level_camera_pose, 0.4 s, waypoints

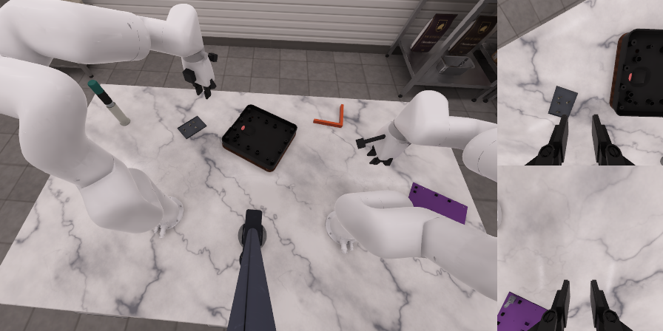R 469 667 366, 1 100 -4, 1 4 100, 28. L -176 587 614, 0 100 0, 87 0 -49, 32. Camera 787, 0 90 44, 100 0 0
R617667342501600496501504600028 L456647403500600500587500451032

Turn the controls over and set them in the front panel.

R650665316503600495534503594028 L456647404
